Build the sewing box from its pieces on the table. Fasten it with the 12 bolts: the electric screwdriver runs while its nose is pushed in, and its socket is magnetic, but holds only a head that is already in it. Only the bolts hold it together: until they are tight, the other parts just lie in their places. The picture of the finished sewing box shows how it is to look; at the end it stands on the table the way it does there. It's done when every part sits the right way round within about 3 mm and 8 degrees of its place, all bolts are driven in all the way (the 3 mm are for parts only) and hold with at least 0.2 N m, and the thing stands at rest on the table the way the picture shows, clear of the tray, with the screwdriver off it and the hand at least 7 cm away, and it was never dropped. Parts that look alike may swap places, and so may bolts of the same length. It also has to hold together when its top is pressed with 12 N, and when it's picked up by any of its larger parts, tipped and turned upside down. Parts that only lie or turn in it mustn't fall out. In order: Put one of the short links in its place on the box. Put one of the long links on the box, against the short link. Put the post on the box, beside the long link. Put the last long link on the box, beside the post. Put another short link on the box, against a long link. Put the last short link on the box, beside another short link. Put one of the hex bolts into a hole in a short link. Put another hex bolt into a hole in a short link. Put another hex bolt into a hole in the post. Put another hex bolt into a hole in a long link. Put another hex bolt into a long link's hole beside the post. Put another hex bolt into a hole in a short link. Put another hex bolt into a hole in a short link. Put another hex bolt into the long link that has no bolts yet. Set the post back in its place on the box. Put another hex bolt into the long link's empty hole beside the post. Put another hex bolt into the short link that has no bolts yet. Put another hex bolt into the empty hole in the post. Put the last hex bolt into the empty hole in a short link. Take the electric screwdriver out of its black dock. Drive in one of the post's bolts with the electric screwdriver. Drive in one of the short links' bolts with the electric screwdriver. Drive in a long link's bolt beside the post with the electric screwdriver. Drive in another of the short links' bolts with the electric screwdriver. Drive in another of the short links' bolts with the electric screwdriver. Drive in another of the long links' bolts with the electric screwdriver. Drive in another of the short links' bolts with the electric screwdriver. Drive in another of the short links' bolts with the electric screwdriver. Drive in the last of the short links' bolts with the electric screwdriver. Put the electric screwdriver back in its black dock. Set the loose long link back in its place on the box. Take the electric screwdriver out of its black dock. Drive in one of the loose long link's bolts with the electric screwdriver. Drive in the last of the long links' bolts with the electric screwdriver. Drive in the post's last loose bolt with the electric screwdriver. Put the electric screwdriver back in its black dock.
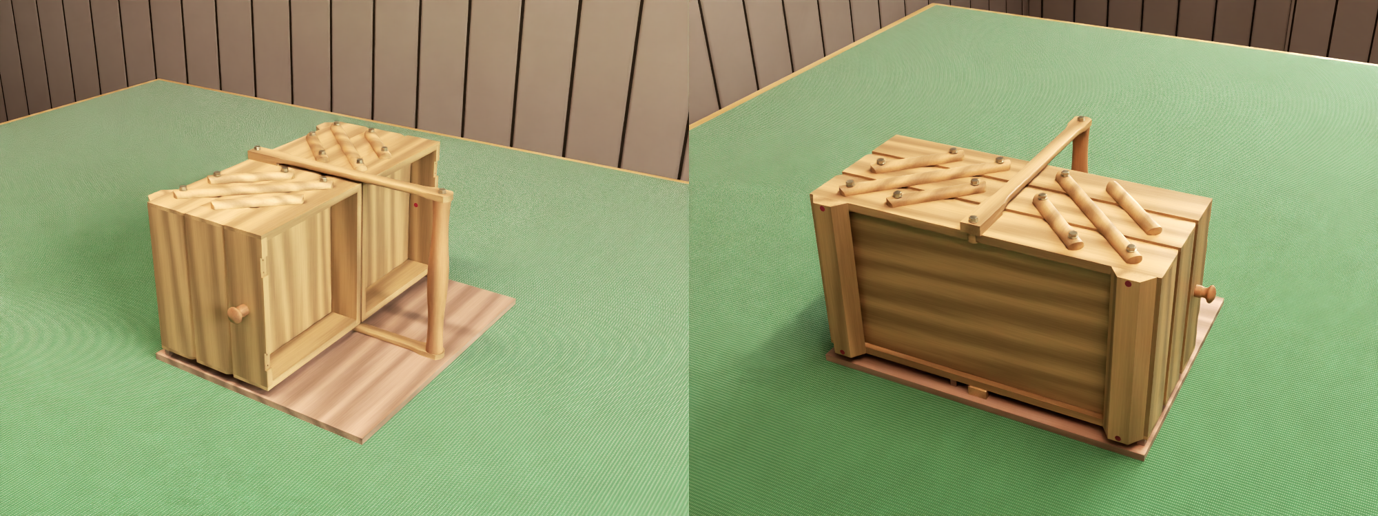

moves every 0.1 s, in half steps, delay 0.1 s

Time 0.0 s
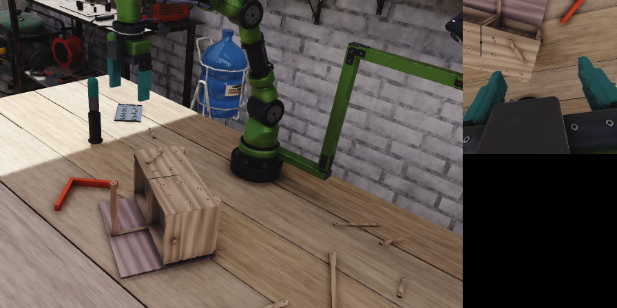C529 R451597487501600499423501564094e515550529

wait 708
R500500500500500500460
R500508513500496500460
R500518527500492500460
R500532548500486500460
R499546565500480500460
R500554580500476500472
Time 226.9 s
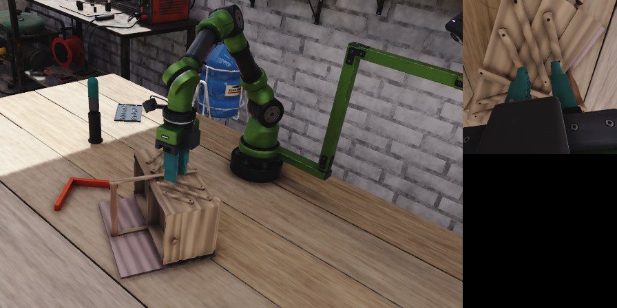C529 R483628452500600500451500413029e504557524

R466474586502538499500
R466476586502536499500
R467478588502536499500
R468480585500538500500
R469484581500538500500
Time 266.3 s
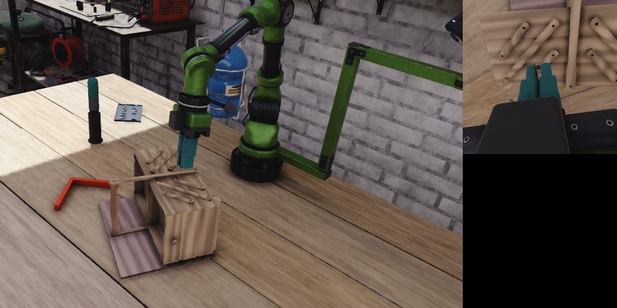C529 R489625454494598481445513583006e535547527

R523506453494472521500
R520506458493474519500
R516512466494480514500
R513522473495484512500
R508526485
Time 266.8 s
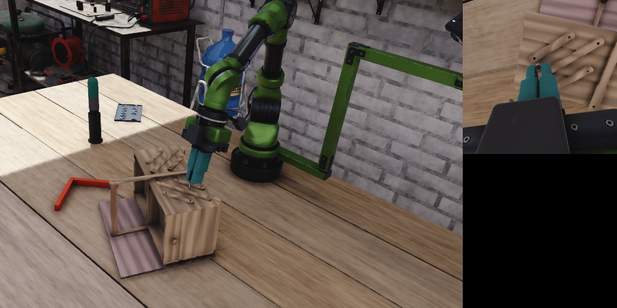C529 R495627443482595473425505566006e537547524

R503526495499496503500
R499518498
R500508500
hold
hold
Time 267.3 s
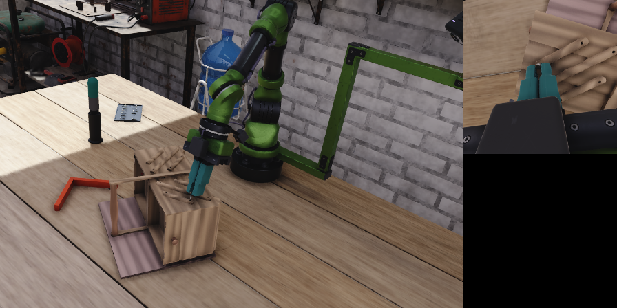C529 R496632441481594471422504563006e537548522

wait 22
R500502500
hold
R500504500
hold
R500504500
hold
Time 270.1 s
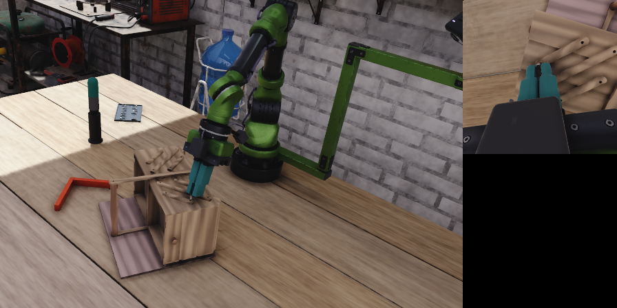C529 R496633441481594471422504563006e537548522

R500502500
R498502501
R498504501
hold
R500504500
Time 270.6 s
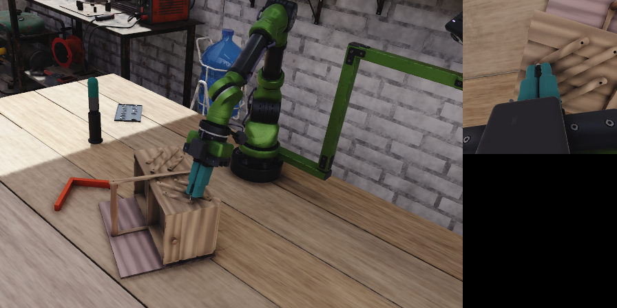C529 R495633441481594471422504563006e537548522

R500504500
R501506502
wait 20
R501502502
R500498500
R500498500
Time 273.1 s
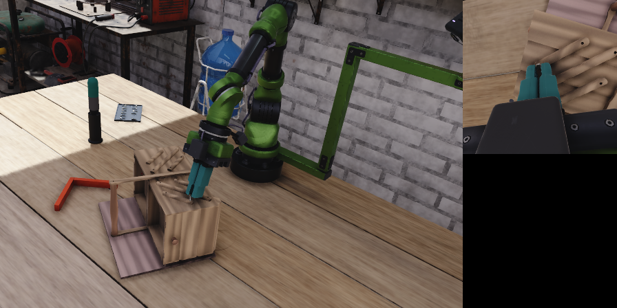C529 R495634441481593470422504563006e537548522

hold
hold
R500502500
R501502502
hold
hold
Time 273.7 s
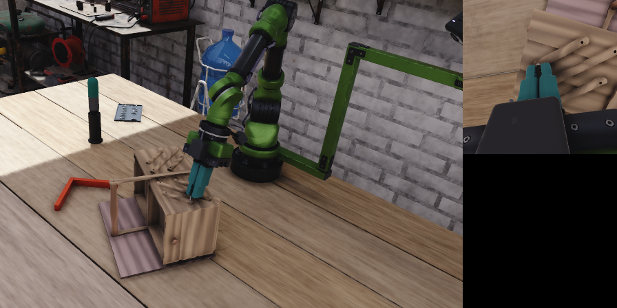C529 R495634441481594471422504563006e537548522

R500502500
R499504498
hold
hold
hold
hold
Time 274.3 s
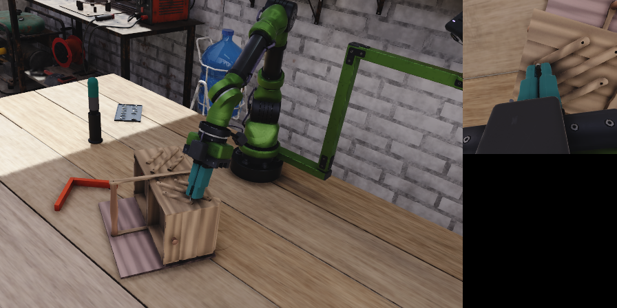C529 R495634441481594471422504563006e537548521

hold
hold
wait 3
R500500500500500500514
R500500500500500500508
hold
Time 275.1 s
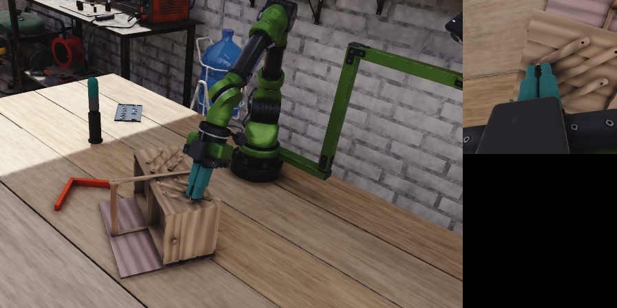C529 R495634441481594471422504563006e536548521

hold
hold
hold
hold
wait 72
R501496502
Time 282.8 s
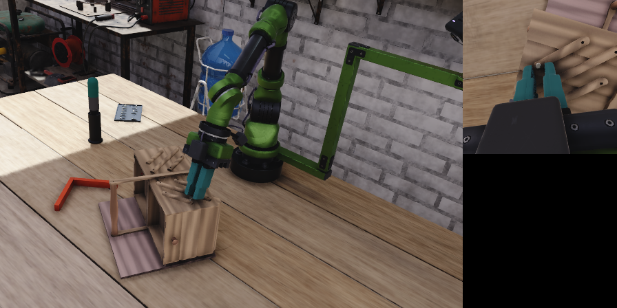C529 R495634441481594471422504563014e536548521

R501482502
R500466506499504498515
R490464522502514493500
R479468540505524488500
R474478550507532483500
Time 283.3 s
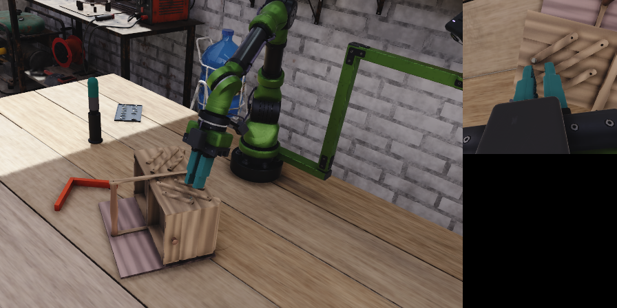C529 R494628444482595473427506568021e537547525

R472482551505534482500
R472484551505534482500
R470482553505532484500
R473482554503532484500
R475482554503534482500
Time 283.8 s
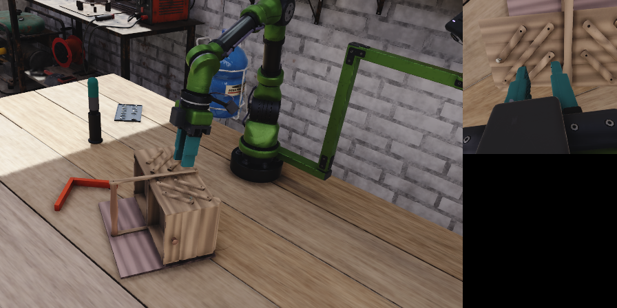C529 R487623458490598481452512587029e535546529

R475484554503534482500
R472484553503534482500
R474486552503534482500
R474488552502534485500
R474488550502534485500
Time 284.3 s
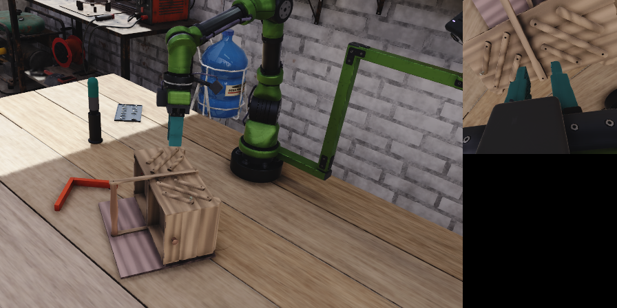C529 R480618472501599485484515598029e534545533

R474490550502536485500
R473492548500536485500
R473496548497534484500
R471498549497534484500
R471500549498534486500
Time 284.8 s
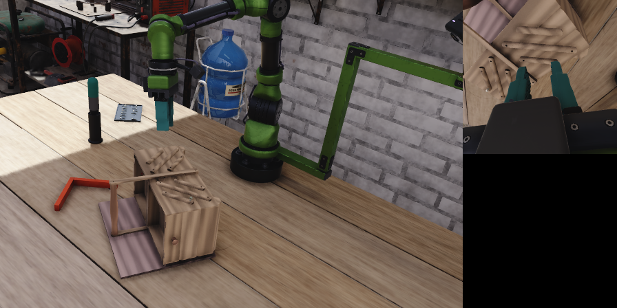C529 R472616485510598482518516597029e532545535

R473502548498534486500
R475506548496534487500
R473510546496534487500
R471510549494536487500
R471510549494536487500e484504488
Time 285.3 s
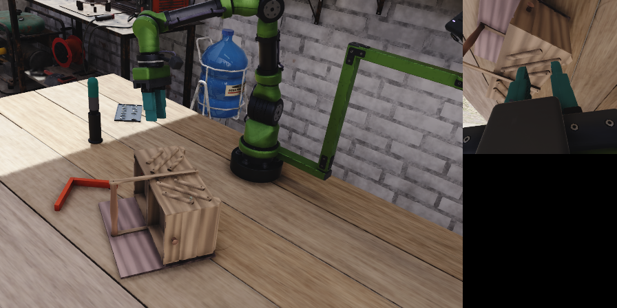C529 R465618498516595474550515585029e529546535

R475514548494534487500
R474516544492534488500
R473518546490534488500
R473520546491534490500
R473522546491536490500
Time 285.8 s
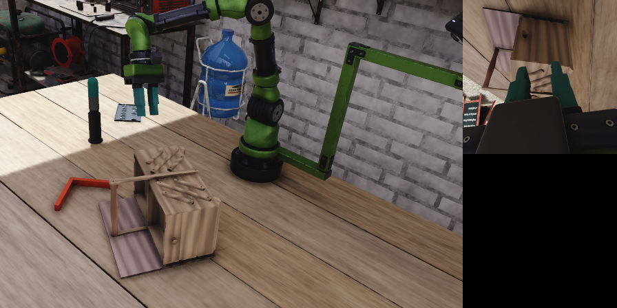C529 R458621511516591462576513563029e523547532

R473524546491536490500
R473524548491536492500
R473524548491536492500
R474524550491536492500
R473526554491536492500
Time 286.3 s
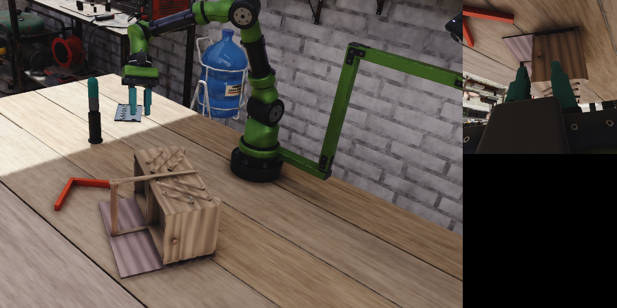C529 R450628523509586449594510534029e515550531

R474526556490536495500
R474526558491536497500
R476524558491536497500
R476526558491536497500
R475526560489536497500
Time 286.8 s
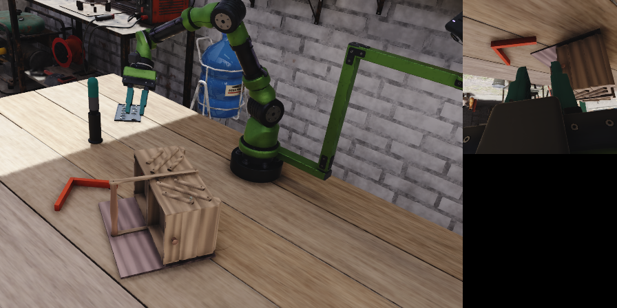C529 R443634539494581441600507500029e505554533

R475526560489536497500e456524514
R475524562489536499500
R478526563492536500500
R482526564490536501500
R482526564490536501500
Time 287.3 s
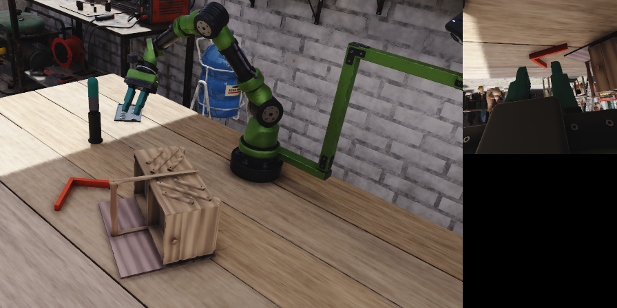C529 R437642555475575438594504467029e494560537

R482528569490538501500
R482528570490538503500
R485528572491536505500
R485528574491536505500
R486528578492536507500
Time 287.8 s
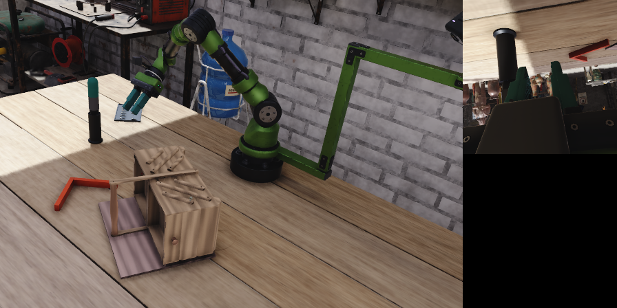C529 R432649574453568443578501437029e486567546

R489526579494536506500e472534532
R491526578494538506500
R493528578494538508500
R493528580493536511500e472546530
R495528583495536510500e462562520
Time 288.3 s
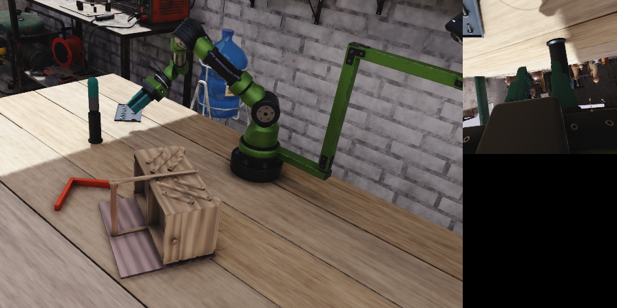C529 R429656595432560458552500415029e479576555

R495528585495536510500e459574515
R496528583495536512500e462580512
R497526578497534511500e468582510
R501520569499530509500e475570508
R502516554499524509500
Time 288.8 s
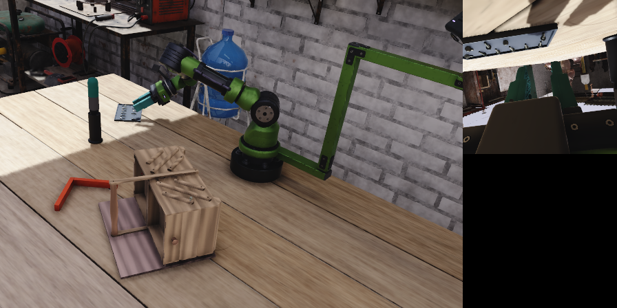C529 R428663617417552480523499403029e469595560

R501512537500516506500e492534509
R501508523501510504500
R501504510e495516497
hold
hold
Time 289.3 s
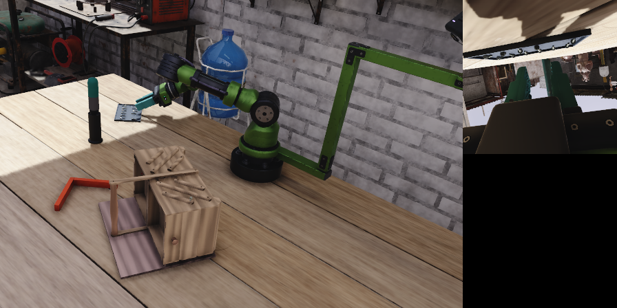C529 R429666625413548489512500401029e467604562

hold
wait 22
R500500500500502500483
R496506499500504500500
R494512500500508500500
R494516500500510500500
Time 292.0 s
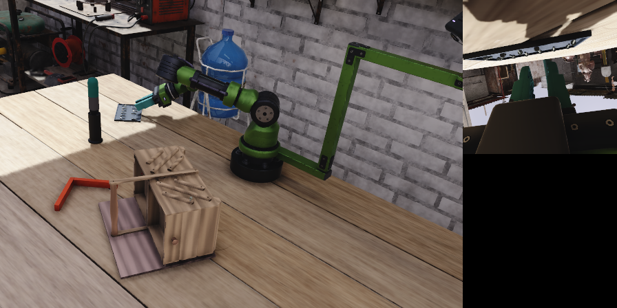C529 R428667624413548491510500401014e466605561

R494516500500510500500
R491514499500506500500
R493512498500504500500
R496510499
R496508499
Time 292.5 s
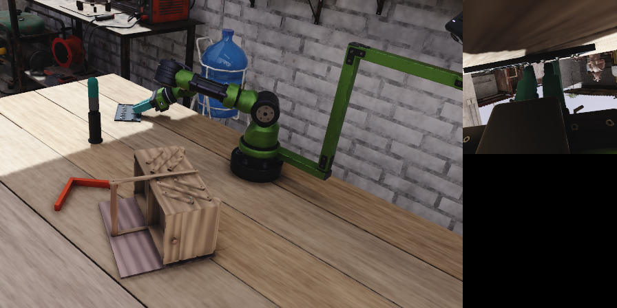C529 R427670624413548496504499400012e465607558

R496508499
R496508499
R498506501
hold
hold
R500502500500500500488
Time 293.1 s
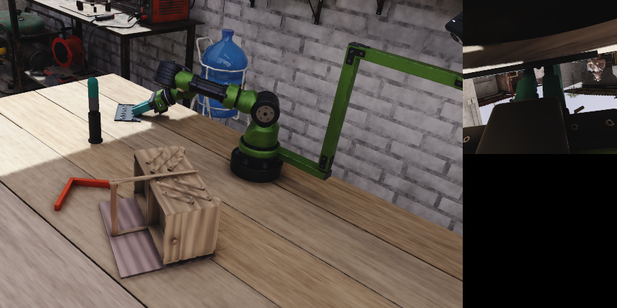C529 R426672624412548496504500400012e465608558

hold
hold
hold
hold
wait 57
R501488497
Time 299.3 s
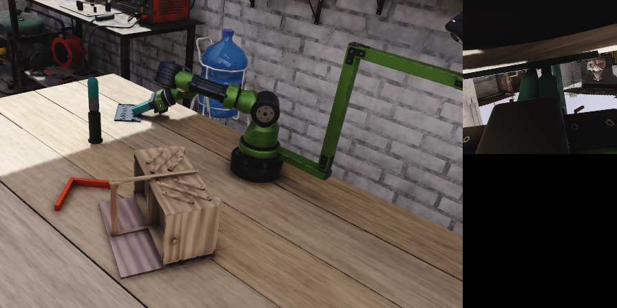C529 R426672624412548497504500400006e465608558

R501470496499498498500e501484491
R502456474499488496500
R506456444499478490500
R508458424500470487500
R505462417500464487500
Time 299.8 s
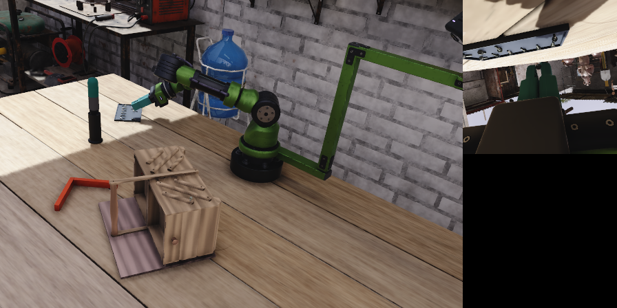C529 R427663616416552487514499401006e466602555

R507466414500462487500
R512466417502462487500e517452467
R514468418503462489500
R515470422503462491500
R514470424503462491500
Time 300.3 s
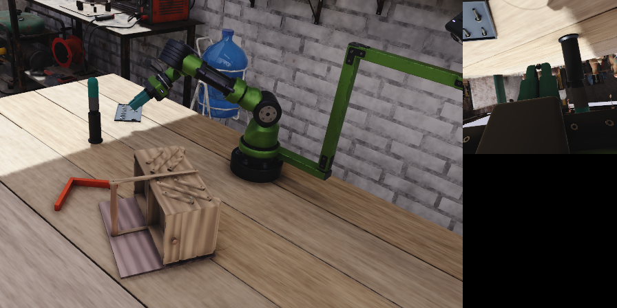C529 R429654594430561463546498411006e470588546

R515468426503460491500
R515468426506460492500
R517468426506462494500
R518470430507462496500
R519470433505462496500e532468473
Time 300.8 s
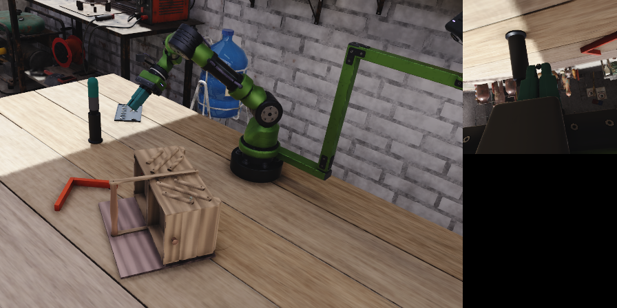C529 R434646574451568445573498432006e478576538

R519470433505462496500
R519472433508462498500
R520472435508462500500
R520472437508462500500
R521474439508462500500
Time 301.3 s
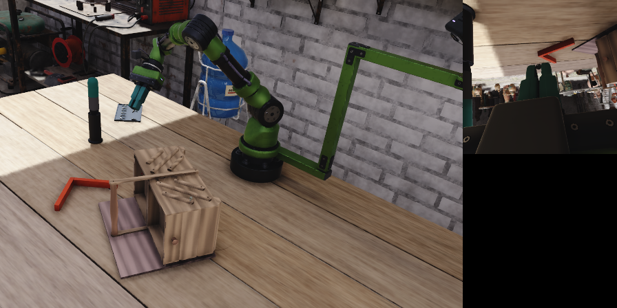C529 R439638557473573437592500461006e488567530

R521474441507462502500
R522474443507462502500
R521474445508462504500
R521474445508462504500e536482480
R521474445508464506500
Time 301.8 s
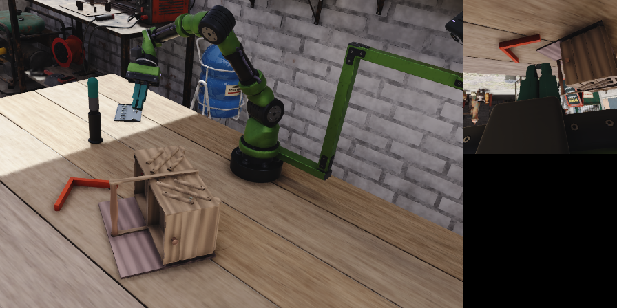C529 R445631541494578437600504496006e498560526

R523476447508464506500
R526476448508464506500
R524476449508462506500
R522476451507462508500
R522476451507464508500
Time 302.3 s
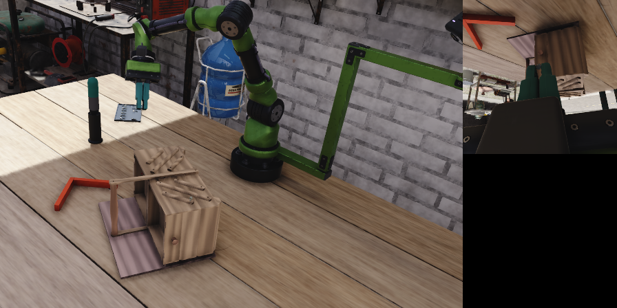C529 R451625527509583445595509530006e509555522

R523476453507464510500
R521478454509464510500
R521478454509464510500
R522480456507464510500
R522482456508466512500e532492501
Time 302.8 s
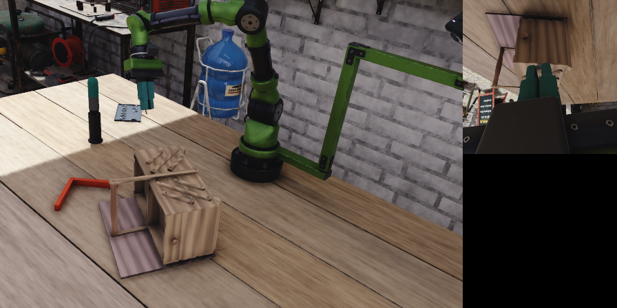C529 R457619515518588456578514560006e520551523

R520484456508466512500
R518486457506464513500
R518488457506464513500
R519490454506466513500
R519492454504466513500
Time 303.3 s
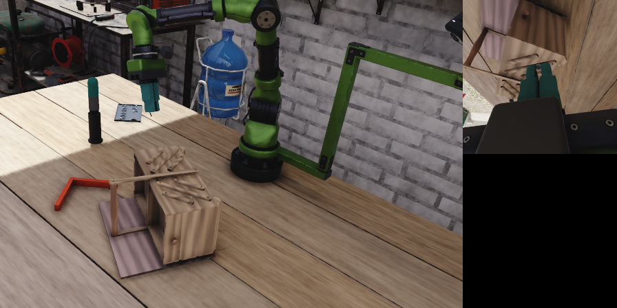C529 R463615503519593469553517583006e527548524

R518494457505466515500
R517498455503466516500
R517500453503464516500
R517502453503464516500
R519504452501466516500
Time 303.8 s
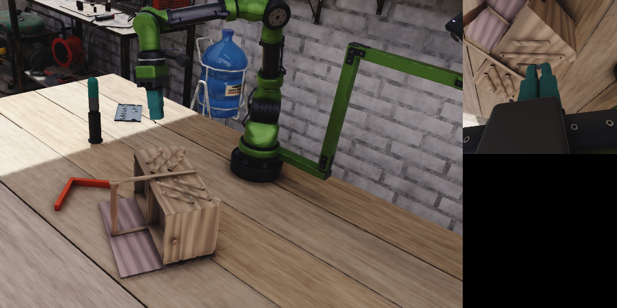C529 R467614491515596478520519596006e532547526

R517506453501466516500
R516508451499466517500
R516510451499466517500
R517512448498466515500
R516514449499466517500e512504486
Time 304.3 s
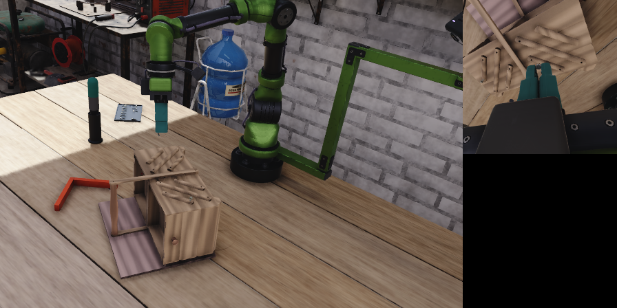C529 R472616478506598481486519597006e535547526

R516516449498468520500
R516518449498468520500
R514516450498468520500
R514516450498468520500
R516516449498468520500
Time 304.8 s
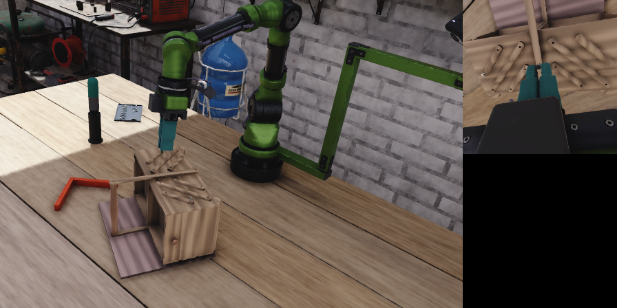C529 R476621464494598480455515588006e538547523

R515516447498468520500
R513516448496468522500
R512514450496470520500
R512514457497474518500
R508518466498480513500
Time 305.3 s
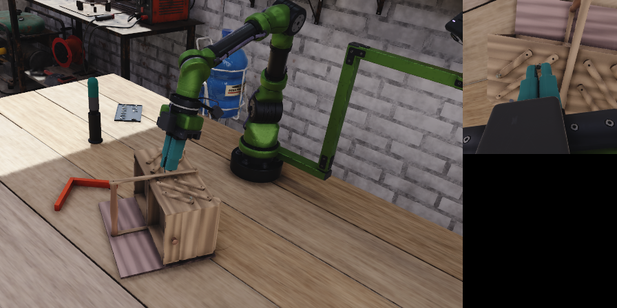C529 R480625451483595474429506571006e541549520

R507526475497484509500
R504528486497492505500
R503526495499498503500
R500516500
R500506500
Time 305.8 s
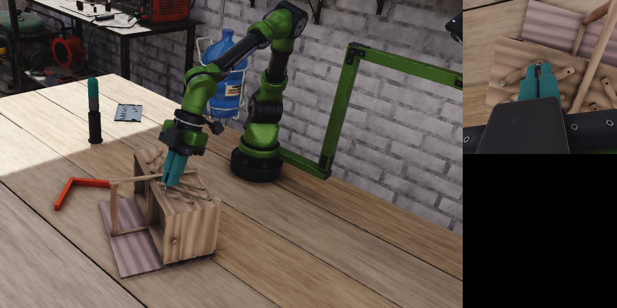C529 R481631446479594471423503564006e542550516

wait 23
R500502500
hold
R502504499
R502504499
R500504500
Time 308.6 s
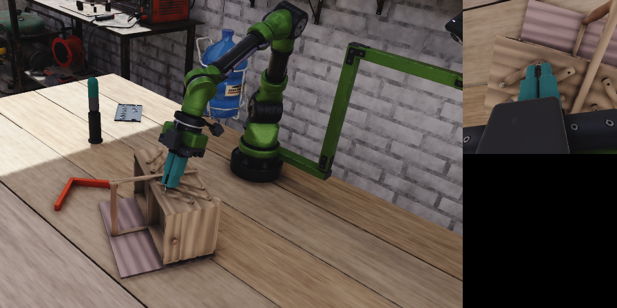C529 R481632446479594471423503564006e542550516

R500504500
R500504500
R500504500
hold
R500502500
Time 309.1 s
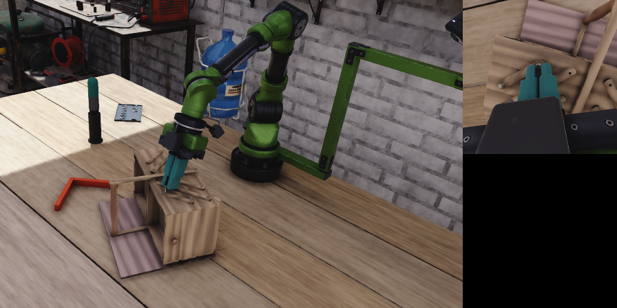C529 R481633446479594471423503564006e542550516

R500502500
R500504500
R500504500
R500504500
hold
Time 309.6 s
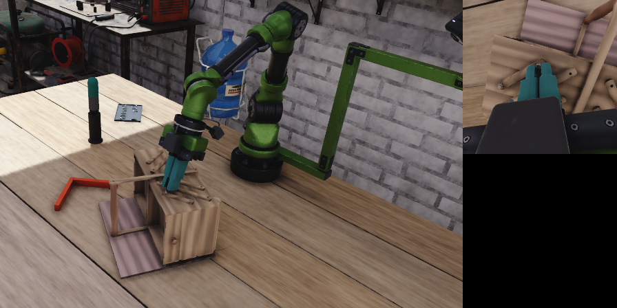C529 R481634446479594471423503564006e542550515

hold
hold
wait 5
R500500500500500500514
R500500500500500500508
hold
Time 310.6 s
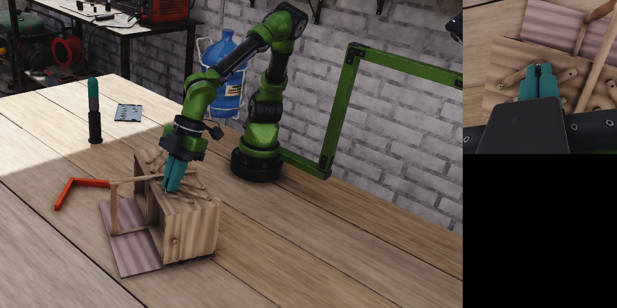C529 R481634446479594471423503564006e542550515

hold
hold
hold
hold
hold
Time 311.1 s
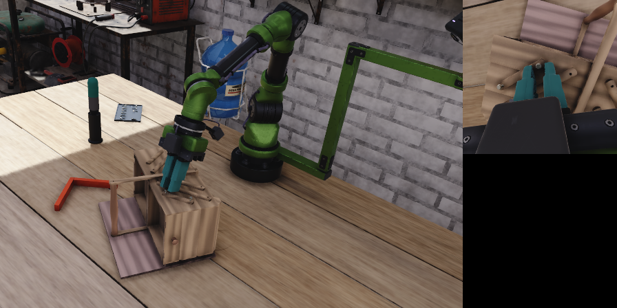C529 R481634446479594471423503564014e542550515

hold
hold
hold
hold
hold
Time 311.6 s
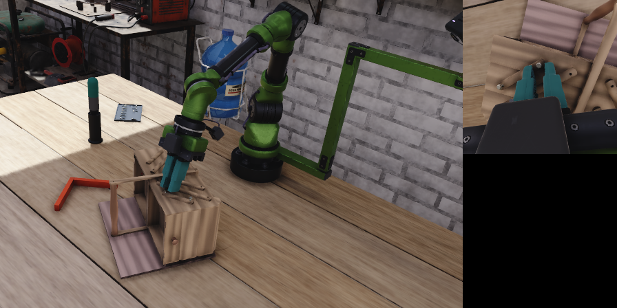C529 R481634446479594471423503564014e542550515

hold
hold
hold
hold
hold
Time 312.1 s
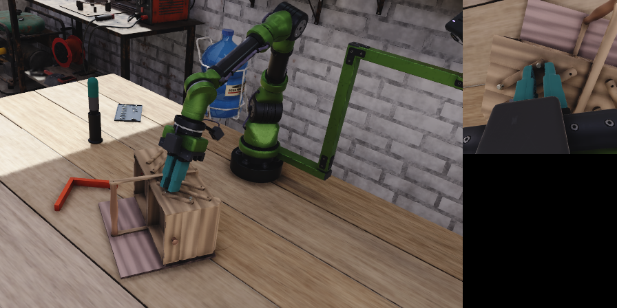C529 R481634446479594471423503564014e542550515

hold
hold
hold
hold
hold
